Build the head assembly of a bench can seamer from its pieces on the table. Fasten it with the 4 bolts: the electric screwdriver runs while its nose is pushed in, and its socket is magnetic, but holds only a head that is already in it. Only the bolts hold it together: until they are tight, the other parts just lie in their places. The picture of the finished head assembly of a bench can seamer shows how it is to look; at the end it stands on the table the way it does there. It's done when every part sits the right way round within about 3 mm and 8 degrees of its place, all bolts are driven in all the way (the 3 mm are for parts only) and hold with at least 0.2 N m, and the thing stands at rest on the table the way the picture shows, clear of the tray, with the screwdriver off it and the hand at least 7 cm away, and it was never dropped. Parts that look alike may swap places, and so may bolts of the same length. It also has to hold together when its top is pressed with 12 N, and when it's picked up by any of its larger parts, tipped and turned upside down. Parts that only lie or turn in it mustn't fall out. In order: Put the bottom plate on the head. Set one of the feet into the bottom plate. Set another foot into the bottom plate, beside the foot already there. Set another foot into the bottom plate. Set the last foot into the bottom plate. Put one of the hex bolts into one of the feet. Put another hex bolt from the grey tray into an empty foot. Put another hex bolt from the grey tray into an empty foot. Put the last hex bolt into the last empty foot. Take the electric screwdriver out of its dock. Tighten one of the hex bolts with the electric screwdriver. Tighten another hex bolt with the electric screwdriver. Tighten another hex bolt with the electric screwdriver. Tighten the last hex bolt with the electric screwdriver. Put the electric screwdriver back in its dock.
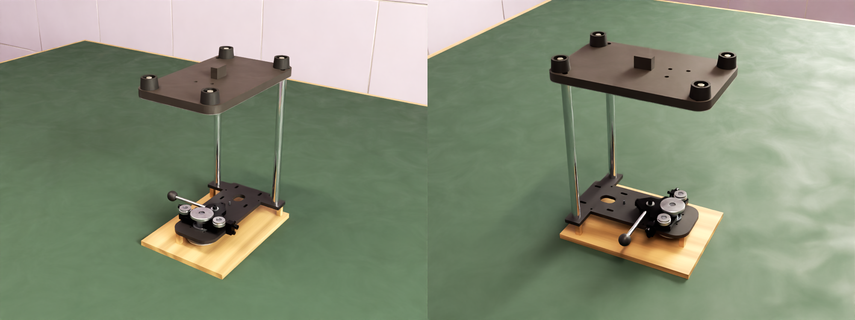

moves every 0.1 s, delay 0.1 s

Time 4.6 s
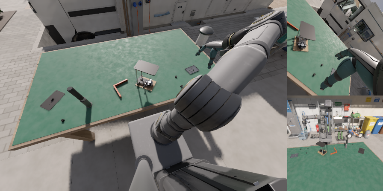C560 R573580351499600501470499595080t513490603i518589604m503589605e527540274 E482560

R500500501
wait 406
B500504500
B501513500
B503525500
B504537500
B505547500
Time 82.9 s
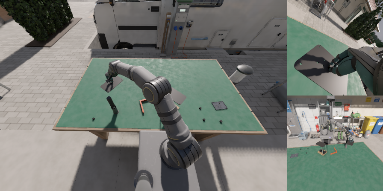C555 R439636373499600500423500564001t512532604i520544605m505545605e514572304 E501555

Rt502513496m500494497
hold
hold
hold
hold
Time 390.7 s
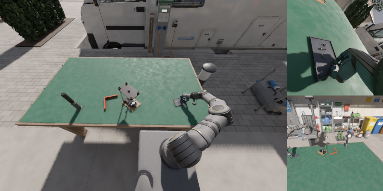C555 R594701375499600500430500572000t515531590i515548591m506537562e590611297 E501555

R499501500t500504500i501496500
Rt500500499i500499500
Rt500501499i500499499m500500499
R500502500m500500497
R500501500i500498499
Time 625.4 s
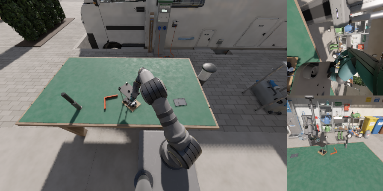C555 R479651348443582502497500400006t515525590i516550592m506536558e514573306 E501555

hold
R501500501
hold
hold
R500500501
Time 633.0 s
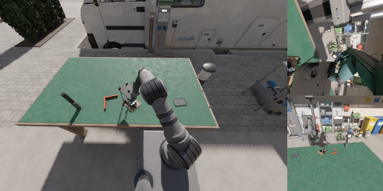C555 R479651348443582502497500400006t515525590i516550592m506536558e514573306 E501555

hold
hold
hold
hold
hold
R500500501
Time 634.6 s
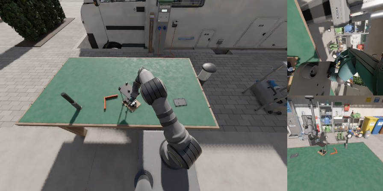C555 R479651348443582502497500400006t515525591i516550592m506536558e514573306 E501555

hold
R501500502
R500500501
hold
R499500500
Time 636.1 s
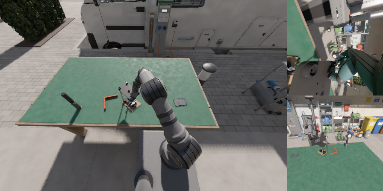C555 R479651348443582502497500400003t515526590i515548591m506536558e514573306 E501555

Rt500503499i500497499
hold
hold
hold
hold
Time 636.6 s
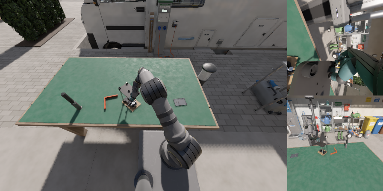C555 R479651348443582502497500400003t514526590i515547592m506536557e514573306 E501555

hold
Rt501503499
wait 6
Rt500502499i500499499
Rt500501500i500499500
Rt500499500i500501500
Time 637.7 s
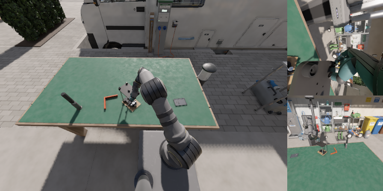C555 R479651348443582502497500400003t514526591i515547592m506536557e514573306 E501555

Rt500498500i500502500
Rt500497500i500503500
Rt500496500i500503500
Rt500492501i499510500m500500502
Rt500494501i499510500m500500503
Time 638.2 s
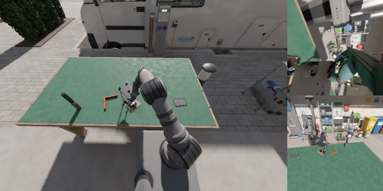C555 R479651348443582502497500400007t514524591i515550592m506536557e514573306 E501555

Rt500497500m500500504
hold
Rm500500502
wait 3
R502499500
R502497500
R504494500
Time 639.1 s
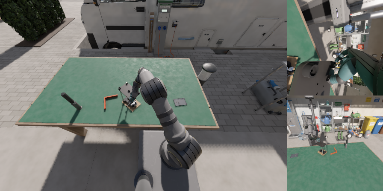C555 R479651348443582502497500400016t514519591i514560592m506536562e514573306 E501555

R506491500
R508487501
R509485501
R509486501
R508489500
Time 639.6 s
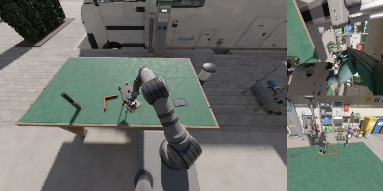C555 R481647348443582502497500400017t514519591i514560592m506536562e515571305 E501555

R506492500
hold
hold
hold
R501499500
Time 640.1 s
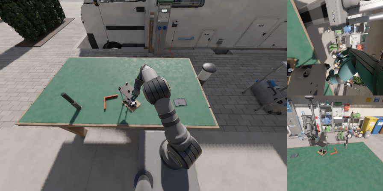C555 R483644348443582502497500400017t514519591i514560592m506536562e516570304 E501555

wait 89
R501498500
R501496500
R504492500500499499500e498498497
R509488501500497498500
R518485503501493497500t500506500i500494500
R529484505501489496500t501511500i501489500
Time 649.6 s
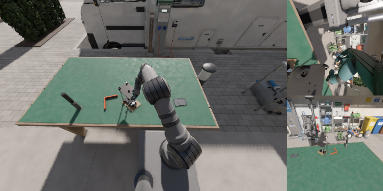C555 R484642348444583501499500400016t514519591i514560592m506536562e516569304 E501555

R539489507501484495500t500504499i500496499
R547497508501481493500t501508497i501493496m500500498
R551507508502479492500t501512494i502489493m500500497
R551515508503478492500t502513494i503488494
R550521508503478492500t501510495m500500497
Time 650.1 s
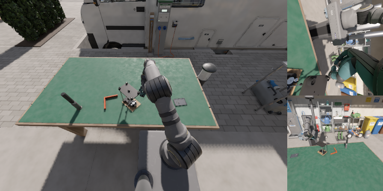C555 R500640350451587491521502402000t515533587i516546588m506536560e518570306 E501555

R549525508503477492500t501507497i501494498m500500497
R549527508504477492500i500494499
R548529508505477493500t500505498m500500497
R548530508505478493500t499494503i497505504m499500505
R547530507505478493500
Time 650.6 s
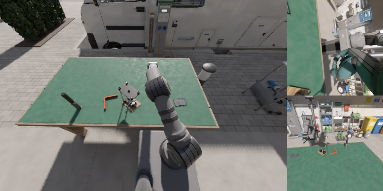C555 R519650353464592483550503413000t516535588i519543589m506536556e519575310 E501555

R548530506506478493500
R549529506507477494500m500501503
R549529506507477495500
R550528505507477495500
R550528505507478495500
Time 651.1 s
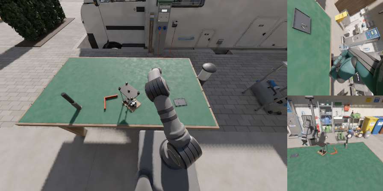C555 R538662356477595481573504432001t515530590i515549592m505537562e519578312 E501555

R550528506508478495500
R550528507508478496500
R549528507509477497500
R549528506509477497500
R549528505509478498500
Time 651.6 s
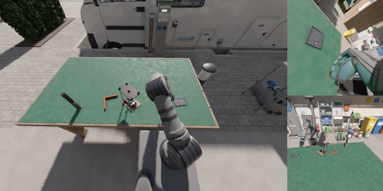C555 R557673358487598485590505457001t515530590i515549592m505537562e519579313 E501555

R550528505509478498500
R550528505509478499500
R548528505509478499500
R547529504509479500500
R543528504509481500500
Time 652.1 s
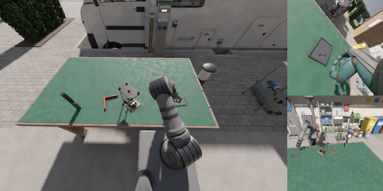C555 R577684361492599493599507486001t515530590i515549592m505537562e523582316 E501555

R536527504508484500500
R527522503506488500500
R517517502504492500500
R510510501
R505506501
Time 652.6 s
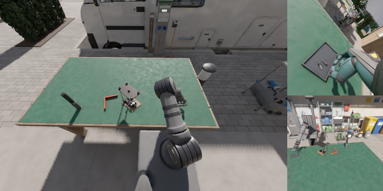C555 R580694361493600499600507505001t515530590i515549592m505537562e521587320 E501555

R502502501501499500500
hold
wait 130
R500500501
R500501502
R500503504
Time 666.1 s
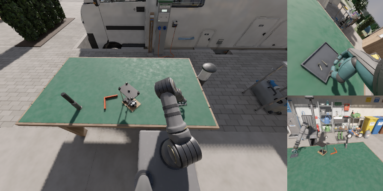C555 R589694362493600500600507507001t515530590i515549592m505537562e530587321 E501555

R500506507500499501500
R500508509
R500509510
R499508510
R499507508
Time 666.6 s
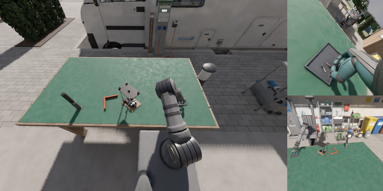C555 R589697365493600500599507507001t515530590i515549592m505537562e531589322 E501555

R499506505
R500504503
hold
hold
hold
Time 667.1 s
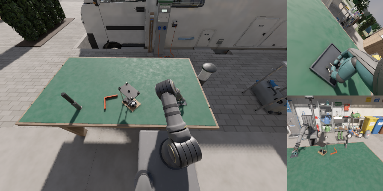C555 R589699367492600500599508508001t515530590i515549592m505537562e532592323 E501555

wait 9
R500501500
hold
hold
hold
Rt500504500i500496500
R501500500t500505500i501495500
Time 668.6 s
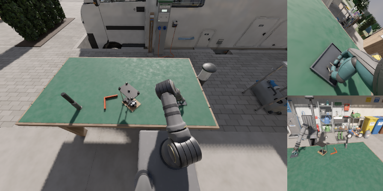C555 R588699367492600500599508508001t515530590i515549592m505537562e532592323 E501555

R501501500t500505500i501495499
Rt500504500i501495499
Rt500499500i500499500
Rt500501499i500498499m500500499
Rm500500497
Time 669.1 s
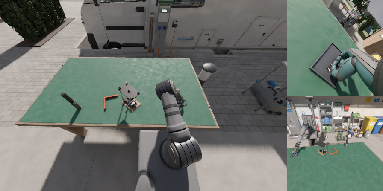C555 R589699367492600500599508508000t515534591i516545592m505537562e532593323 E501555

Ri500497499
Rm500500497
Rm500500498
R500501500m500500498
hold
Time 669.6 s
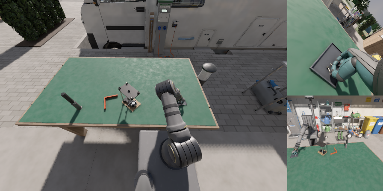C555 R589700367492600500599508508000t515533590i516544592m505537559e532593323 E501555

hold
hold
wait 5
Re490507499
hold
hold
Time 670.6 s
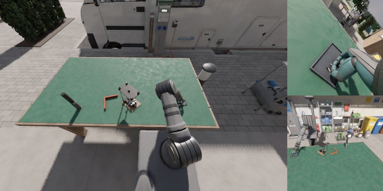C555 R589700367492600500599508508000t514533590i516544592m505537558e531593323 E501555

R500500500
R500499500
R500498500
R501496500
R501494500
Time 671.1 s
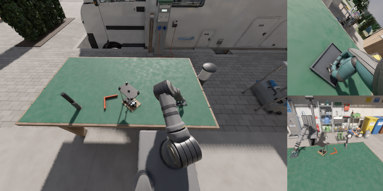C555 R589699367492600500599508508000t514533590i516544592m505537558e529594323 E501555

R501493500
R500492500
R500493499
hold
R501497499
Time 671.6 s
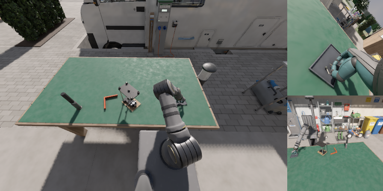C555 R589696367492600500599508508000t514533590i516544592m505537558e529592322 E501555

hold
R501499500
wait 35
R500499500500499500500
R500498500i500499498
R498496500500498500500
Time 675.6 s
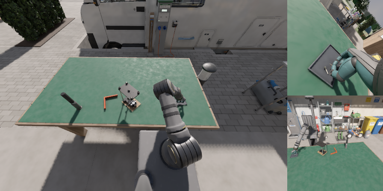C555 R589696367492600500599508508000t514533590i516544592m505537558e529591322 E501555

R495493500500497500500i500499499
R491490501500494500500t500501500m500500501
R485486501499491500500
R479484502499487500500
R473481503499484500500
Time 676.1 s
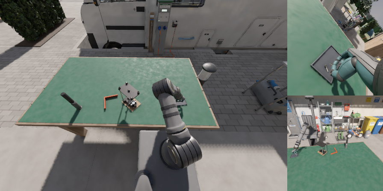C555 R577693366493600499599507515000t515533590i516544592m505537558e519589320 E501555

R468479504499481500500
R465478504499479500500
R463478503498477500500
R463479503498476500500
R462479503498476501500m500500501
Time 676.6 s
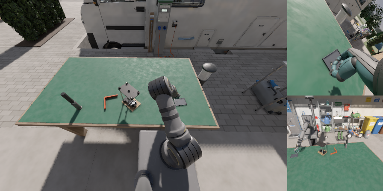C555 R573684368494600496591507540000t515533590i516544592m505537558e522579314 E501555

R462480502498476501500
R461480501498476500500
R462479502498476500500
R462479503499476500500
R462479503499477500500
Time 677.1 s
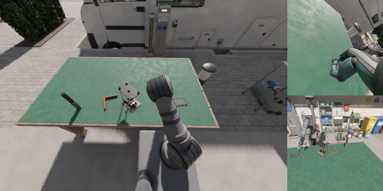C555 R558676369496600492574509567000t515533590i516544592m505537559e520570307 E501555

R462480502499476500500
R461480501498476499500
R462479501498476499500
R462478501499476499500
R461478501499476500500
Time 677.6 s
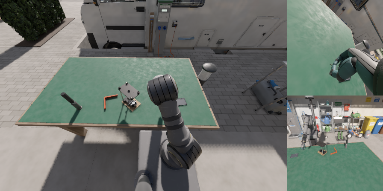C555 R543669370500599489549509587000t515533590i516544592m505537559e520563299 E501555

R461478501499476500500
R461479501499476499500
R462479502499477499500
R463479503499477499500
R464479503499477499500
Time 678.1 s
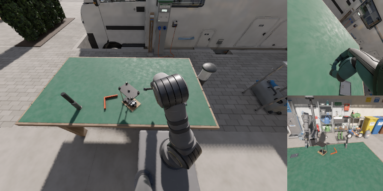C555 R528660370505599489519510598000t515533590i516544592m505537559e524557293 E501555

R464479503499477499500
R464479503499476499500
R464479503499477499500
R464479503500477499500
R464479502500478498500
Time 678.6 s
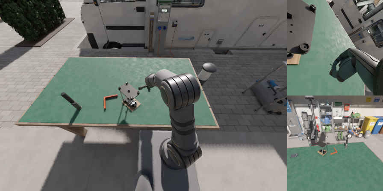C555 R514653371510599490488512599000t515533590i516544592m505537559e529554291 E501555

R463479502501479496500
R464480501501480495500
R464481501502481492500
R465482501503483490500
R466483501505485487500
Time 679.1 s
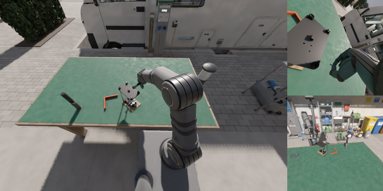C555 R500645372519598495462512592000t515533590i516544592m505537559e530553291 E501555

R466484501507486485500t500501499
R466486501509488483500
R466488500510489482500
R467491500511490482500
R467494500512489482500
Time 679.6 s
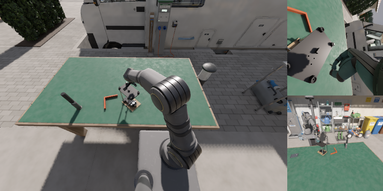C555 R487639372539591509449513585000t515534590i516544592m505537559e522555289 E501555

R466497499512489482500
R466500500512489482500
R465502500513489482500
R465504501513489482500
R465506501514489482500
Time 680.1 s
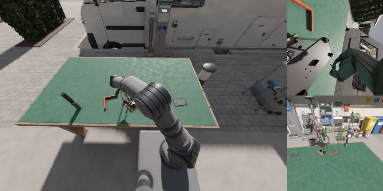C555 R474638373557576530441514579000t515534590i516544592m505537559e511560287 E501555

R467506500514490483500
R469507500513490485500
R472508500512491487500
R476509500510492489500
R481509500509494491500
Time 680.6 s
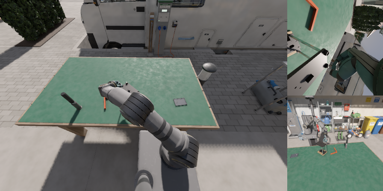C555 R462641374567556549434514573000t515534590i516544592m505537559e500569285 E501555

R487508500507495493500
R492507500
R496506500503498497500
R498504500501499499500
hold
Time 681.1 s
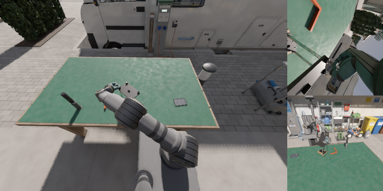C555 R457643374568547557431514571000t515534590i516544592m505537559e494575284 E501555

R500501500
hold
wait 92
R501501502
R500503503
R500505504
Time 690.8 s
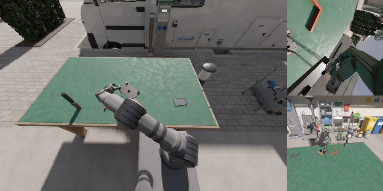C555 R457644374568547557431514571000t515534590i516544592m505537559e494576284 E501555

R500505504
R500504504
hold
R501501504
R502500504
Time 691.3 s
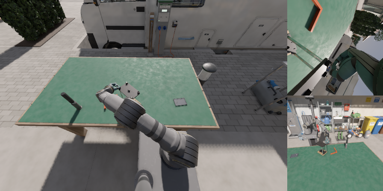C555 R456646375568547557431514571000t515534590i516544592m505537559e493578285 E501555

hold
hold
hold
hold
hold
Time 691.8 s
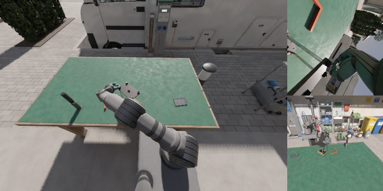C555 R457646376568547557431514571000t515534590i516544592m505537559e493578286 E501555

R500499499
R500499498
R500500497
R501500497
R501500497
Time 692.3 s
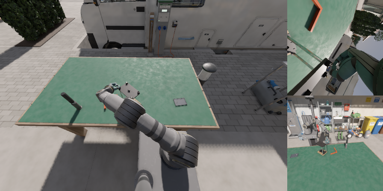C555 R456646376568547557431514571000t515534590i516544592m505537559e493578285 E501555

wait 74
R501500500
hold
hold
R501501501
hold
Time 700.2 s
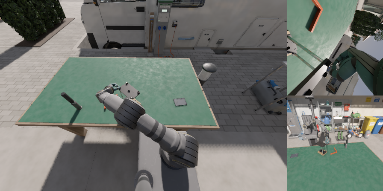C555 R456646375568547557431514571000t515534590i516544592m505537559e493578285 E501555

R501501502
R501500502
R502500502
R502500502
hold
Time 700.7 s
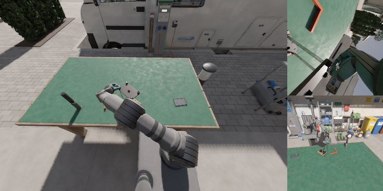C555 R456646375568547557431514571000t514534590i516544592m505537559e493578285 E501555

hold
R501500501
R501500500
R500501499501500500500
R500500499502500499500
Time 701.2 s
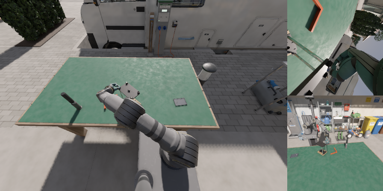C555 R457647376568547557431514571000t514534590i516544592m505537559e493578285 E501555

R501500499504500499500
R501500498506500499500
R501500498507500499500
R501500498507500499500e495504495
R501500499508500499500
